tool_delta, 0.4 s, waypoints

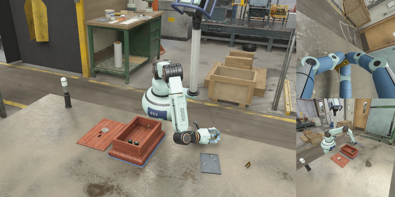R 410 870 1261, 87 23 45, 50 -49 -72, 3, tips 0 -10 146, 7 4 146, -9 5 147. Base. Camera 907, 1 45 89, 100 -2 0

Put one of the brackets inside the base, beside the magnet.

R497498502499501500497t500504498i499499499m505496497 B500500500
